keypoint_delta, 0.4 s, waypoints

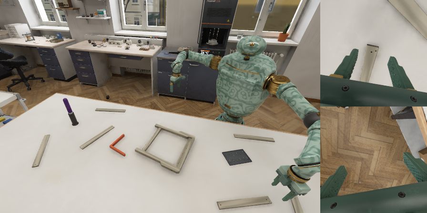R 137 670 1218, 0 100 0, -58 0 -82, 110. L 559 732 347, -9 100 -1, 10 0 -99, 58. Base. Camera 823, 0 58 81, 100 0 0

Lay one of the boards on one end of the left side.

L474581497438486496438485496
